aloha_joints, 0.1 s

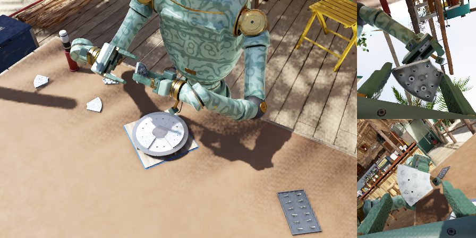R joints 53 15 -12 102 130 -91 14, 534 -46 289, 0 100 0, 86 0 -51, 81. L joints 57 25 -28 104 130 -69 -57, 526 12 279, 0 -100 0, 87 0 50, 77. Torso joints 204. Base. Camera 1171 527 976, -57 -34 -75, -50 86 0
[0.996, 0.432, -0.495, 1.808, 2.268, -1.203, -1.002, 0.70, 0.929, 0.265, -0.202, 1.775, 2.272, -1.586, 0.247, 0.74, 0.204, 0.000, 0.000, 0.000]

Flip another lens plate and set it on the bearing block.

[0.996, 0.432, -0.495, 1.808, 2.268, -1.203, -1.003, 0.65, 0.928, 0.264, -0.206, 1.780, 2.265, -1.583, 0.248, 0.74, 0.204, 0.000, 0.000, 0.000]
